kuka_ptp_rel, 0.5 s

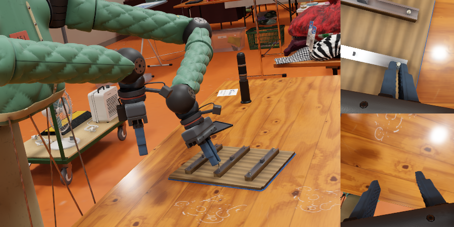R joints 95 54 -112 127 -99 74 44, 600 -213 201, 0 0 -100, 50 -87 0, 60. L joints 68 35 -98 112 41 -74 78, 696 32 55, 40 -4 -92, -16 -99 -3, 6. Torso joints 753. Camera 1190 -1274 635, -41 87 -29, 91 38 -15

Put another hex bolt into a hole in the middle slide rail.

L: PTP_REL {A1 -0.58, A2 -0.17, A3 -0.14, A4 -0.55, A5 -0.59, A6 0.41, A7 -0.01}
L: GRIP(0.1)
